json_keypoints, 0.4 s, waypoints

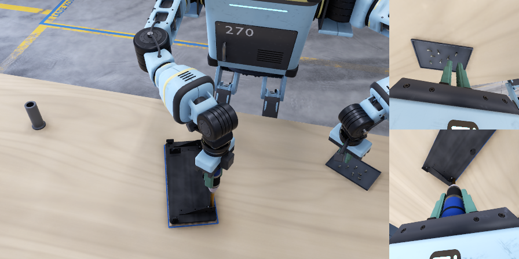R 606 -34 165, 1 1 -100, -93 36 0, 35. L 347 347 50, -21 15 -97, -59 -80 0, 12. Base. Camera 1185 43 959, -67 -15 -72, -23 97 1
{"right": {"points": [604.7, -35.1, 285.0, 631.3, -44.4, 165.1, 579.9, -24.4, 164.8]}, "left": {"points": [372.0, 328.3, 165.6, 337.1, 333.9, 49.8, 356.0, 359.5, 49.7]}, "base": [0.0, 0.0, 0.000]}

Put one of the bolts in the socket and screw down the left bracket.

{"right": {"points": [606.0, -33.5, 285.0, 628.0, -41.1, 165.1, 585.8, -24.7, 164.8]}, "left": {"points": [371.8, 328.3, 165.7, 336.9, 333.9, 49.9, 355.8, 359.5, 49.8]}, "base": [0.0, -0.2, 0.000]}
